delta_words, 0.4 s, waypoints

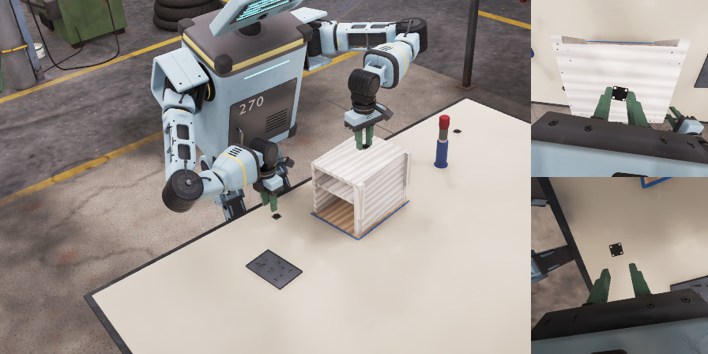R -104 1208 1568, 0 100 0, 61 0 -79, 34. L 204 1015 1583, 0 100 2, -86 1 -52, 26. Base. Camera 1272, -6 57 82, 100 10 0

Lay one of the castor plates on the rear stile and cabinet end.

R right 0 L left 47 near 77 ccw 10 close 5 B500500500
